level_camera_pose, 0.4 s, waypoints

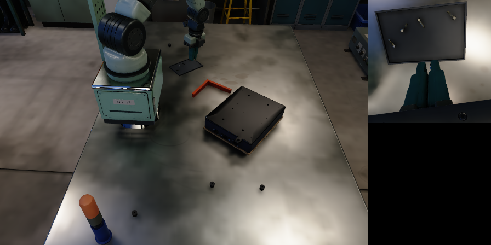R 37 757 1212, -9 100 2, 76 6 65, 6. Camera 831, 0 71 71, 100 1 0
R509689553491600502576506565006

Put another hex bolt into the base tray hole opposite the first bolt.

R522681540471595512584519551004
